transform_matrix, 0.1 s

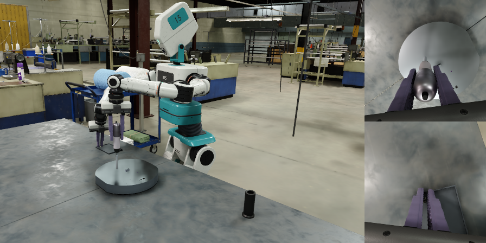R 495 -180 779, -3 -35 -94, -100 10 -1, 9. L 529 273 967, 2 1 -100, -98 19 -2, 36. Base. Camera 921 1537 1409, -49 -83 -27, -87 50 3
right matrix: -0.093 -0.995 -0.028 0.495 -0.933 0.097 -0.346 -0.180 0.347 -0.006 -0.938 0.779; gripper: 0.009
left matrix: -0.192 -0.981 0.022 0.529 -0.981 0.193 0.007 0.273 -0.012 -0.020 -1.000 0.967; gripper: 0.036
base: 0.000 0.000 0.000

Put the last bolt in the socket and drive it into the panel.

right matrix: -0.083 -0.996 -0.029 0.494 -0.937 0.088 -0.339 -0.179 0.340 -0.001 -0.940 0.776
left matrix: -0.192 -0.981 0.016 0.529 -0.981 0.192 0.002 0.272 -0.005 -0.015 -1.000 0.967; gripper: 0.000
